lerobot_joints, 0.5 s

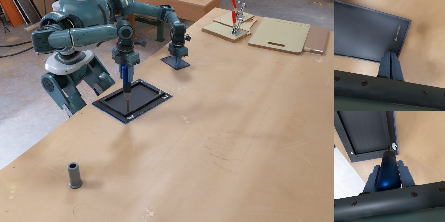R joints 121 53 -108 99 -72 94 -37, 456 -275 200, 0 -1 -100, 99 -17 0, 35. L joints 62 51 -66 108 -106 96 118, 439 232 15, 1 0 -100, 91 -42 1, 2. Torso joints 270. Base. Camera 1247 -1395 991, -39 72 -58, 88 48 2
{"right_j1.pos": 120.5, "right_j2.pos": 53.1, "right_j3.pos": -108.3, "right_j4.pos": 99.1, "right_j5.pos": -71.8, "right_j6.pos": 94.3, "right_j7.pos": -36.5, "right_grip.pos": 32, "left_j1.pos": 62.3, "left_j2.pos": 50.6, "left_j3.pos": -66.3, "left_j4.pos": 107.6, "left_j5.pos": -106.2, "left_j6.pos": 96.4, "left_j7.pos": 117.6, "left_grip.pos": 2, "t1.pos": 270.2, "forward.pos": 0.0, "left.pos": 0.0, "turn_left.pos": 0.0}

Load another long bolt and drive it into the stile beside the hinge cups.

{"right_j1.pos": 119.9, "right_j2.pos": 53.3, "right_j3.pos": -108.4, "right_j4.pos": 99.6, "right_j5.pos": -72.3, "right_j6.pos": 93.6, "right_j7.pos": -36.4, "right_grip.pos": 0, "left_j1.pos": 62.2, "left_j2.pos": 50.6, "left_j3.pos": -66.4, "left_j4.pos": 107.5, "left_j5.pos": -106.2, "left_j6.pos": 96.4, "left_j7.pos": 117.6, "left_grip.pos": 0, "t1.pos": 269.9, "forward.pos": 0.0, "left.pos": -0.1, "turn_left.pos": 0.0}
